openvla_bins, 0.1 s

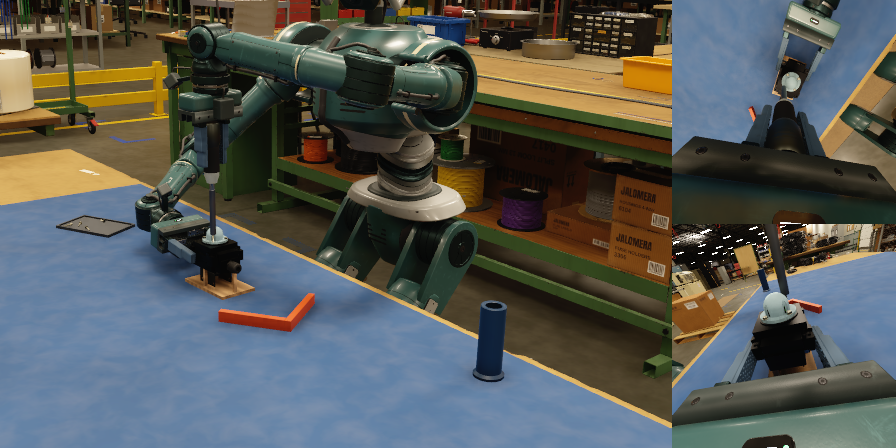R -245 53 1695, 66 36 -66, -74 18 -65, 72. L -224 -119 1601, -2 95 30, 67 -21 72, 34. Base. Camera 1377, 2 -95 -30

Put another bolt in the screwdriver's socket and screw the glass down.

128 128 128 128 128 128 143 128 128 128 128 128 128 0 128 128 128
